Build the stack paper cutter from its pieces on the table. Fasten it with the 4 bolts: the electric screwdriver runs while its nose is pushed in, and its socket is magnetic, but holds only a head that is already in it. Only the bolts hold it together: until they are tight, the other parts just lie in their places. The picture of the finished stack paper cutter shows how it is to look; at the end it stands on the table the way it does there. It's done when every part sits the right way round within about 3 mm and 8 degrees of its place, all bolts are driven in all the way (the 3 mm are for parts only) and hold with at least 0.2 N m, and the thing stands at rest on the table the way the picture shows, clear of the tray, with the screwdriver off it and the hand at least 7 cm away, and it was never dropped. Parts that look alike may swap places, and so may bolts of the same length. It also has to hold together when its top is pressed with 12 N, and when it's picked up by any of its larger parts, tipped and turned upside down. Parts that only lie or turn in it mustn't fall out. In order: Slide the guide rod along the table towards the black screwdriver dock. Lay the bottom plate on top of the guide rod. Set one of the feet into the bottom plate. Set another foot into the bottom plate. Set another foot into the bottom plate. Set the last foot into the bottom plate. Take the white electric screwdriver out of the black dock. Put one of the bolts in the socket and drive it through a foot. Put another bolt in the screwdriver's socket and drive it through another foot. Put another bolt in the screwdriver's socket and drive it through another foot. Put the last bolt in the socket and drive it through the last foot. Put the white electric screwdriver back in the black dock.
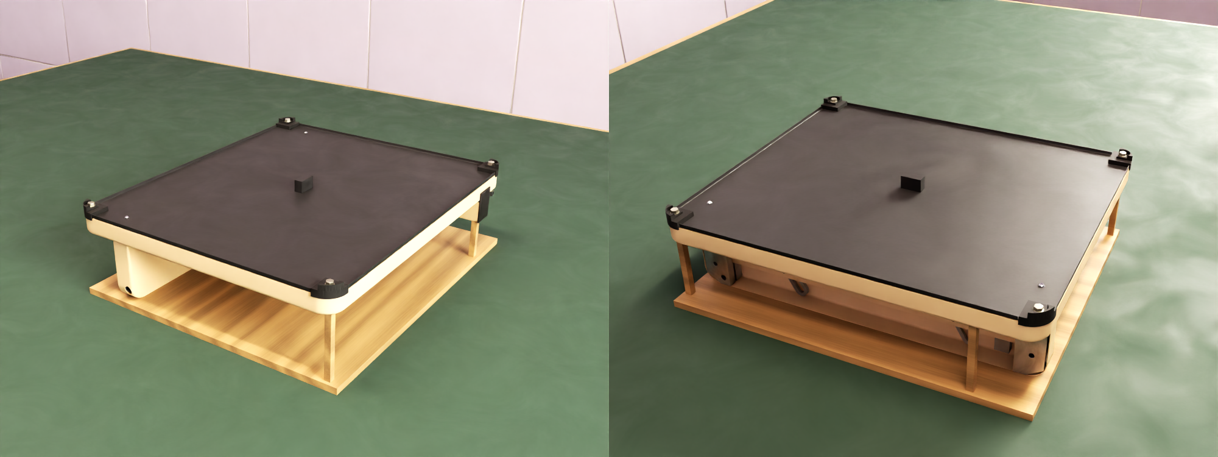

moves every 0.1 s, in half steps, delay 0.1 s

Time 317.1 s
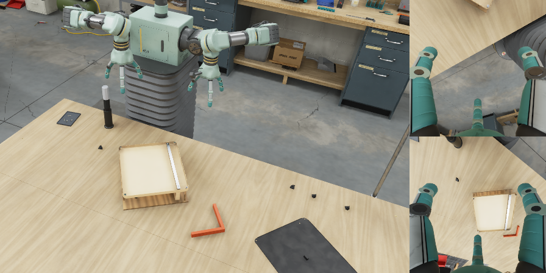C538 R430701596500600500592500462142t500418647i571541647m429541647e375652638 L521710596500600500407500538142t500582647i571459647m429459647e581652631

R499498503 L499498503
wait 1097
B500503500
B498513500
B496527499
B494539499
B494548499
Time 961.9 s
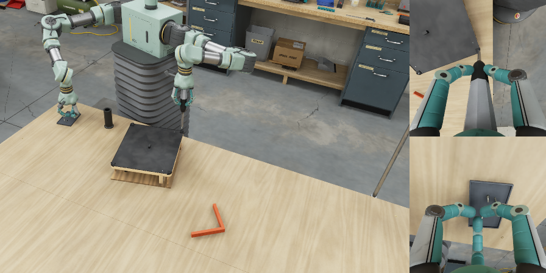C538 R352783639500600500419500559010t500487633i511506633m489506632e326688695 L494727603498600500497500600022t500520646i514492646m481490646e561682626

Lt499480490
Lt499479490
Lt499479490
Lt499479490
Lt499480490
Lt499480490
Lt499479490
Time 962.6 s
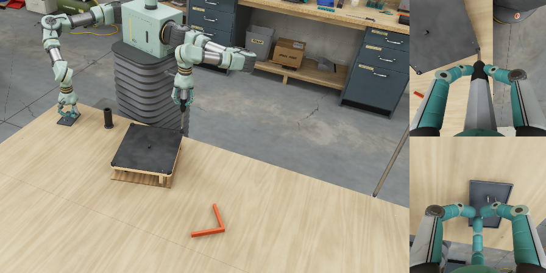C538 R352783639500600500419500559010t500487633i511506633m489506632e326688695 L494727603498600500497500600022t500520646i514492646m481490646e561682626

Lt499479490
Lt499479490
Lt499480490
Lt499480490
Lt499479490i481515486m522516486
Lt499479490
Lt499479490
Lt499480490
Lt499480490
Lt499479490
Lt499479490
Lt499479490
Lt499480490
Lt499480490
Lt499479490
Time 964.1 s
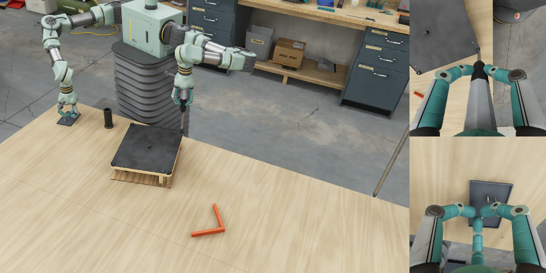C538 R352783639500600500419500559010t500487633i511506633m489506632e326688695 L494727603498600500497500600023t500520646i515493646m481490646e561682626

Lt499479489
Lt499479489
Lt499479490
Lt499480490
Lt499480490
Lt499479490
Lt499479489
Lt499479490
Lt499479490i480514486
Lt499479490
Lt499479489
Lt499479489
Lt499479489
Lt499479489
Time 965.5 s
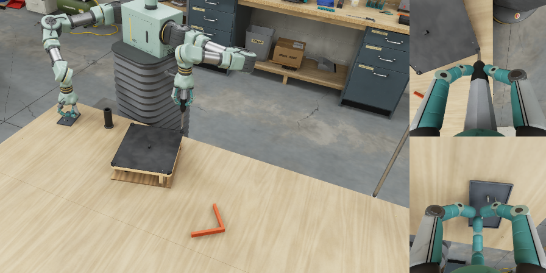C538 R352783639500600500419500559010t500487633i511506633m489506632e326688695 L494727603498600500497500600022t500520646i514492646m481490646e561682626

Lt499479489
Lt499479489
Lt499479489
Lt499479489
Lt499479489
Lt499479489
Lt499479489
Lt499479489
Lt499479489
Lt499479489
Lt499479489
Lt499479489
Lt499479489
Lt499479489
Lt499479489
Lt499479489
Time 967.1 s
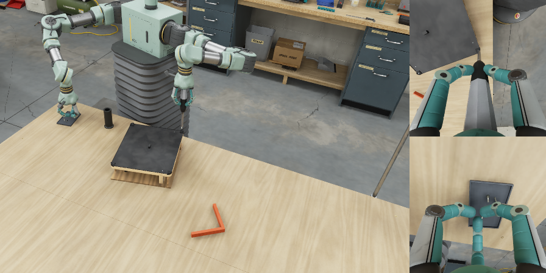C538 R352783639500600500419500559010t500487633i511506633m489506632e326688695 L494727603498600500497500600022t500520646i514492646m481490646e561682626

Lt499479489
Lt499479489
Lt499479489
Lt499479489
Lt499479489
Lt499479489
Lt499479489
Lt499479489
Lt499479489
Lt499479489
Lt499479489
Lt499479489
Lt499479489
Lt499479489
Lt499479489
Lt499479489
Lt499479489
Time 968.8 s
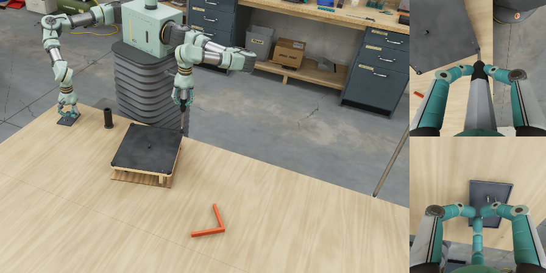C538 R352783639500600500419500559010t500487633i511506633m489506632e326688695 L494727603498600500497500600022t500520646i514492646m481490646e561682626

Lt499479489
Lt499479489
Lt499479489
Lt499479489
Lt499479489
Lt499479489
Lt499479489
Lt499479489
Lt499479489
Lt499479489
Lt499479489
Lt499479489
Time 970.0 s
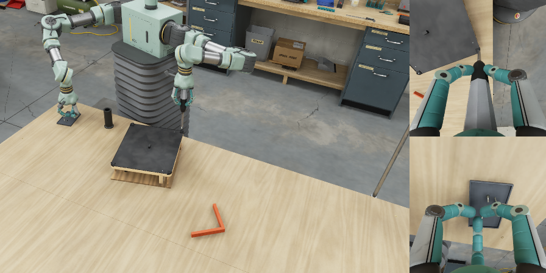C538 R352783639500600500419500559010t500487633i511506633m489506632e326688695 L494727603498600500497500600022t500520646i514492646m481490646e561682626

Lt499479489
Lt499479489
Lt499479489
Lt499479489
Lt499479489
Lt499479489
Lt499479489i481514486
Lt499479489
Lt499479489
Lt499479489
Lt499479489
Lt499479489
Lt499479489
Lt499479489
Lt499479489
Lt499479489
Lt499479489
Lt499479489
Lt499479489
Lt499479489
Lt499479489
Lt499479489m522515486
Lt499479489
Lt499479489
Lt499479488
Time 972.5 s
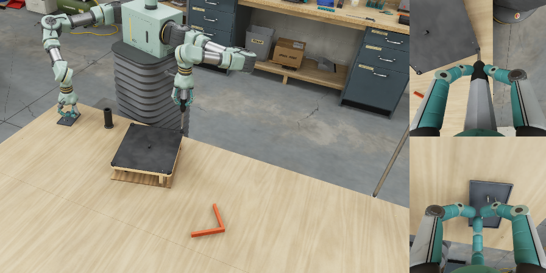C538 R352783639500600500419500559010t500487633i511506633m489506632e326688695 L494727603498600500497500600022t500520646i515492646m481490646e561682626

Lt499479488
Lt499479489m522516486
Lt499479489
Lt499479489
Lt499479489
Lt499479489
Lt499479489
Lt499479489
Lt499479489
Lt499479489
